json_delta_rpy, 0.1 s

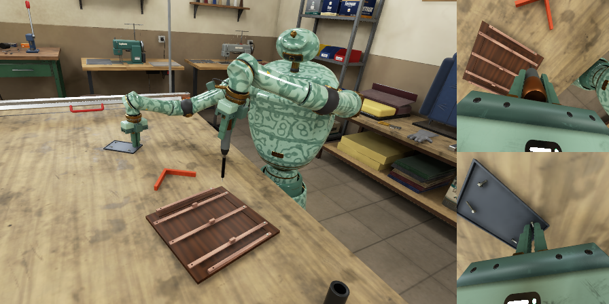R 453 -612 16, 1 1 -100, -96 29 0, 7. L 591 -77 261, -3 -21 -98, -99 10 0, 30. Base. Camera 1309 275 598, -81 -38 -45, -46 89 8

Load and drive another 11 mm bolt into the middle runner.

{"right": {"grip": 0.08}, "left": {"grip": 0.00}}
